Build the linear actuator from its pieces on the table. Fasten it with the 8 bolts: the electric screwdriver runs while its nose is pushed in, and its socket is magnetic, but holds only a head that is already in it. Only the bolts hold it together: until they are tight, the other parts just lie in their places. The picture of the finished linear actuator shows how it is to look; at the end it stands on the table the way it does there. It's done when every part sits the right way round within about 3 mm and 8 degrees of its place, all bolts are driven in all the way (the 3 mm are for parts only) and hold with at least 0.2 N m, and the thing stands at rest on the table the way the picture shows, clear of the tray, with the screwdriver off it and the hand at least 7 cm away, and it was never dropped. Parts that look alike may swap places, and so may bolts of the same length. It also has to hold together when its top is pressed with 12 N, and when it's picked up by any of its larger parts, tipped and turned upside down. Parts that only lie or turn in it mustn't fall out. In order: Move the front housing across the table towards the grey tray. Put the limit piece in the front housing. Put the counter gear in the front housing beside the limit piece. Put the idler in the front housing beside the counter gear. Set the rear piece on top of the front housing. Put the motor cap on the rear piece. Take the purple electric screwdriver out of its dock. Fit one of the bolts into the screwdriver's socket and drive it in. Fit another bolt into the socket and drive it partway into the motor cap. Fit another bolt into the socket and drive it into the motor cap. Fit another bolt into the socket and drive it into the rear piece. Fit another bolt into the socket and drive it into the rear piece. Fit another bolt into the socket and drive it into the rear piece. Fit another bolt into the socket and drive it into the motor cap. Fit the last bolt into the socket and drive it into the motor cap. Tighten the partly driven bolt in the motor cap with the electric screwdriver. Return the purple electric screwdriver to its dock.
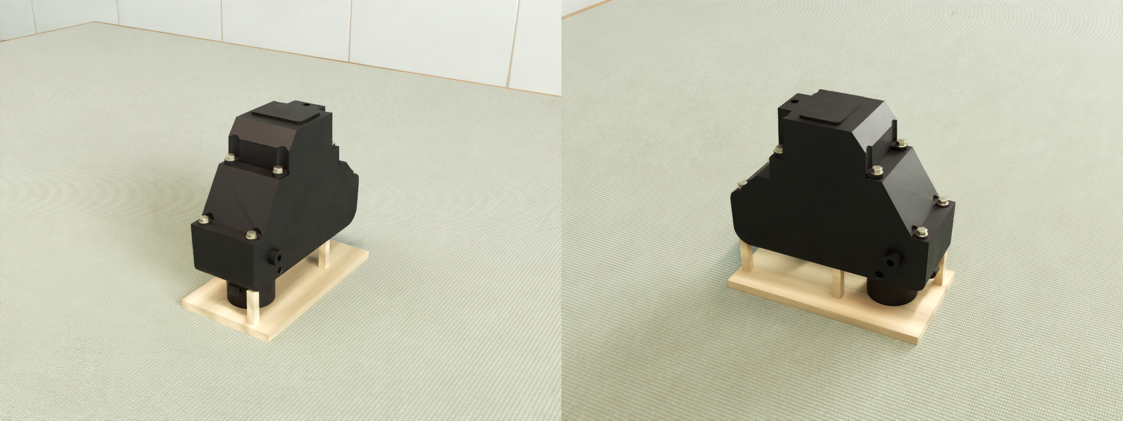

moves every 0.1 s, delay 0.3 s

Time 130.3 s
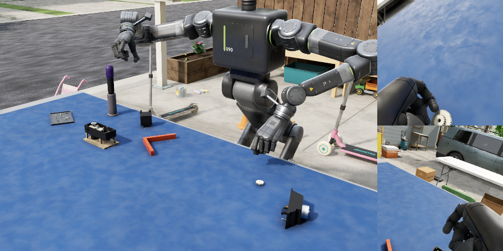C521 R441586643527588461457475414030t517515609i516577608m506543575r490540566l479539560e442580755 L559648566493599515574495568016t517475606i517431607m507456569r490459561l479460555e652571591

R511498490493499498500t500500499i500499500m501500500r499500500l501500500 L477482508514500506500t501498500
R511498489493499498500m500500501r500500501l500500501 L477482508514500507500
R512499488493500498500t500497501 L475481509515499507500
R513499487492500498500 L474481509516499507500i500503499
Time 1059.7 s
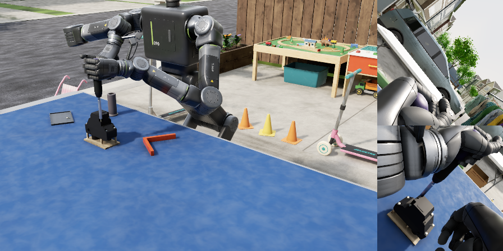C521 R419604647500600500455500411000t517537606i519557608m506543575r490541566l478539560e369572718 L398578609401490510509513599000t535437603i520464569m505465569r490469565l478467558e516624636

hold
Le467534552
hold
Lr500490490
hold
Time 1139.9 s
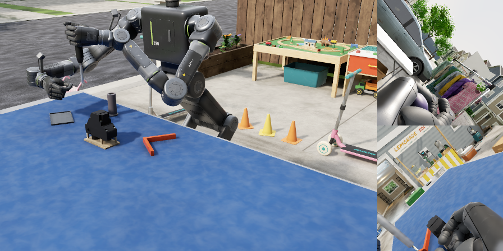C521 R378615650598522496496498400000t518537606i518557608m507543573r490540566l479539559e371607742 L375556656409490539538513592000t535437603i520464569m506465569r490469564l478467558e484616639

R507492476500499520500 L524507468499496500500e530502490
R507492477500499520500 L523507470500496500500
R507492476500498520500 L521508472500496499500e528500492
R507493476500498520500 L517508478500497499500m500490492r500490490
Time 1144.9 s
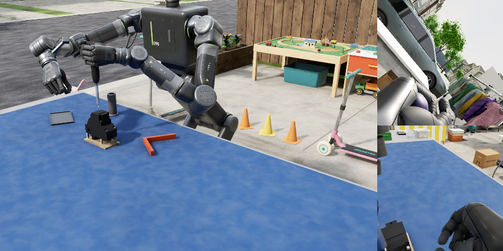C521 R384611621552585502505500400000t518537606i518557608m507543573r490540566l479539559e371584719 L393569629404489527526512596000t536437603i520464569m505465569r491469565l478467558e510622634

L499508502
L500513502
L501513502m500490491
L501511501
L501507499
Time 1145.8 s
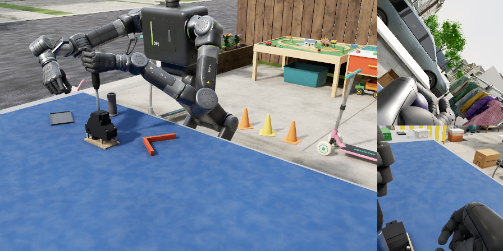C521 R384611621552585502505500400000t518537606i518557608m507543573r490540566l479539559e371584719 L393576629404489527526513596000t535437603i520464569m506465569r491469565l478467558e512626638

hold
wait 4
Lm500490492
hold
hold
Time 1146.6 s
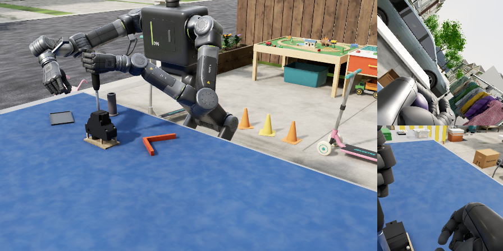C521 R384611621552585502505500400000t518537606i518557608m507543573r490540566l479539559e371584719 L393576629404489527526512596000t535437603i520464569m505465569r491469565l478467558e512626638

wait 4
Lr498490490
hold
hold
Lr499490490
hold
Lm500491491
hold
Ll501492490
hold
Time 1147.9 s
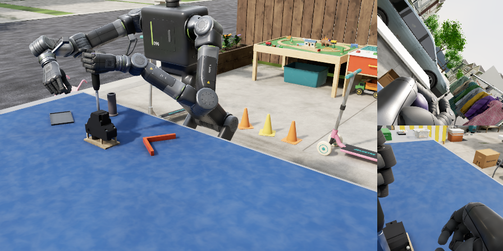C521 R384611621552585502505500400000t518537606i518557608m507543573r490540566l479539559e371584719 L393576629404489527526512596000t535437603i520464569m505465569r491469565l477467559e512626638

hold
Lr500490490
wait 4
Lr499490490
hold
hold
hold
Ll500493490
hold
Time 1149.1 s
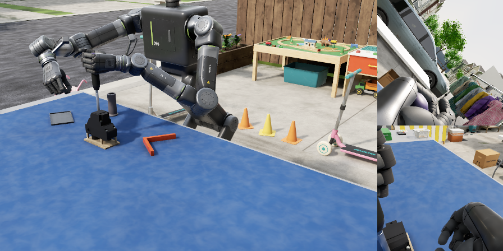C521 R384611621552585502505500400000t518537606i518557608m507543573r490540566l479539559e371584719 L393576629404489527526512596000t535437603i520464569m506465569r491469565l478467558e512626638

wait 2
L500498501m500490492
Li501490487
hold
L500499501
hold
L500500501
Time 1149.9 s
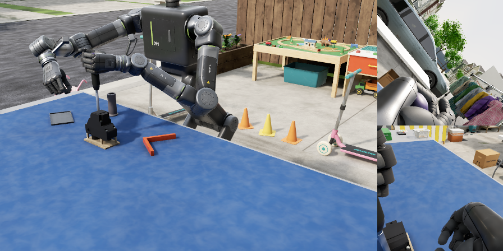C521 R384611621552585502505500400000t518537606i518557608m507543573r490540566l479539559e371584719 L393576629404489527526513596000t535437603i520464569m506465569r491469565l478467558e512626638

hold
L501500501
L501500501
Ll501492490
L500501501
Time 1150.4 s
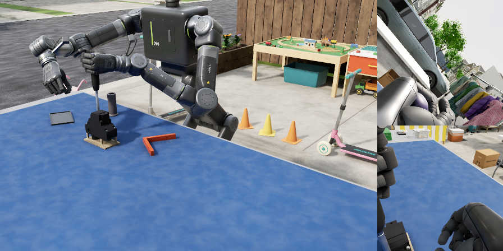C521 R384611621552585502505500400000t518537606i518557608m507543573r490540566l479539559e371584719 L393576629404489527526513596000t535437603i520464569m506465569r491469565l478467558e512626638

L501498501
hold
Lm500491491
hold
hold
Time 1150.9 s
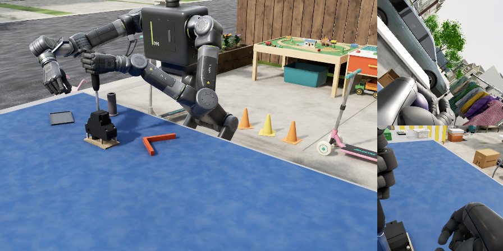C521 R384611621552585502505500400000t518537606i518557608m507543573r490540566l479539559e371584719 L393576629404489527526513596000t535437603i520464569m506465569r491469565l478467558e512626638

Li502491486
hold
Lr498490490
hold
L500499501
hold
Lr499490490
L500500500
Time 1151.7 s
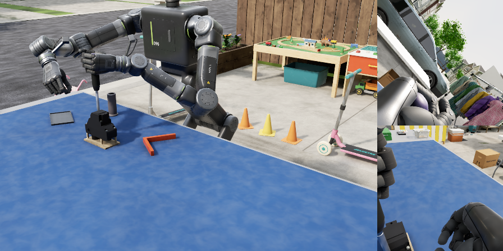C521 R384611621552585502505500400000t518537606i518557608m507543573r490540566l479539559e371584719 L393576629404489527526513596000t536437603i520464569m506465569r490469564l478467558e512626639

Ll500493491
L501499500
L501499501
hold
L501498502
hold
L501499502r500490490
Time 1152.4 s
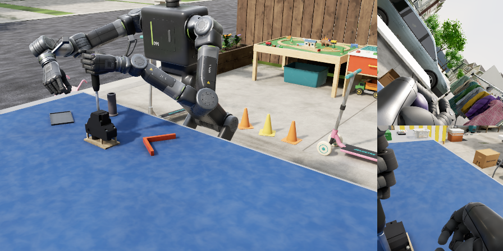C521 R383611621552585502505500400000t518537606i518557608m507543573r490540566l479539559e371584719 L393577628404489527526512596000t536437603i520464569m506465569r491469565l478467558e512626638

L500499502i501490487
hold
L499499501
L500500501m499490492
hold
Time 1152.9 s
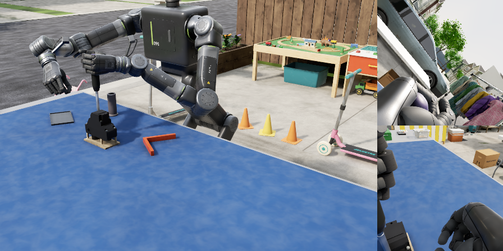C521 R384611621552585502505500400000t518537606i518557608m507543573r490540566l479539559e371584719 L393577629404489527526513596000t536437603i520464569m506465569r491469565l478467558e512626639

hold
L500499500
hold
hold
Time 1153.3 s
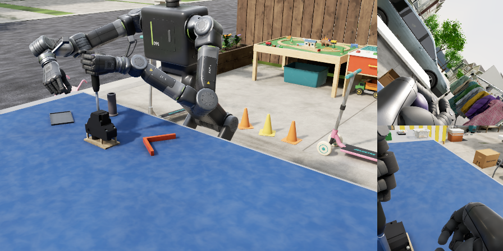C521 R384611621552585502505500400000t518537606i518557608m507543573r490540566l479539559e371584719 L393577629404489527526513596000t535437603i520464569m505465569r491469565l477467559e512626639

hold
Lr499490490e476530551
Li501491486m500491491
Ll501492490
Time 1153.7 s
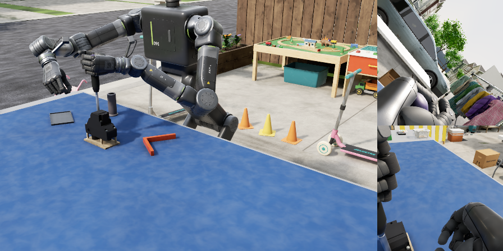C521 R384611621552585502505500400000t518537606i518557608m507543573r490540566l479539559e371584719 L393578628404489527526512596000t535437603i520464569m505465569r491469565l477467559e512626639

L501498501
hold
hold
hold
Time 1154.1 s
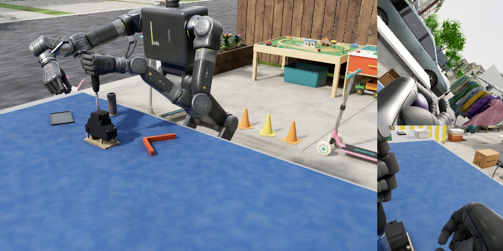C521 R383611622552585502505500400000t518537606i518557608m507543573r490540566l479539559e371584719 L393578629404490527526513596000t535437603i520464569m505465569r491469565l478467558e507634652

Lm500490491
hold
hold
hold
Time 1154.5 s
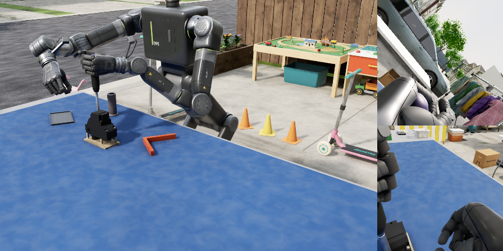C521 R384611621552585502505500400000t518537606i518557608m507543573r490540566l479539559e371584719 L393578628404489527526512596000t535437603i520464569m505465569r491469565l478467558e506634652

hold
hold
hold
hold
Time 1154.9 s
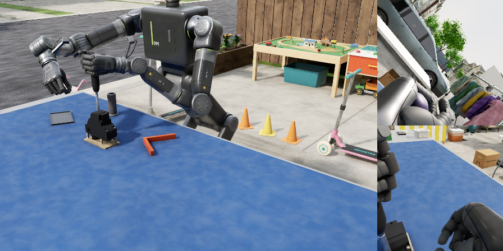C521 R384611621552585502505500400000t518537606i518557608m507543573r490540566l479539559e371584719 L393578628404489527526512596000t535437603i520464569m505465569r491469565l478467558e506634652

Li502491486
hold
Lr498490489
hold
Lm501490492
Lr499490490
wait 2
